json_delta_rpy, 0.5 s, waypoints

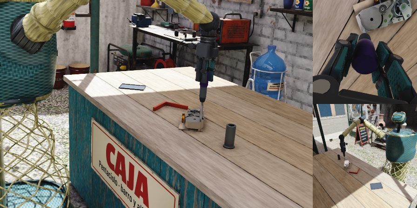R 757 -485 242, 0 0 -100, 89 46 0, 35. Base. Camera -15 -1999 643, 33 89 -30, 94 -33 6

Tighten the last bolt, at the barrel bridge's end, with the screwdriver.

{"arm": {"position": {"x": -0.1, "y": -0.5, "z": -7.9}, "rotation": {"roll": 0.4, "pitch": 0.4, "yaw": -0.2}, "grip": 0.22}}
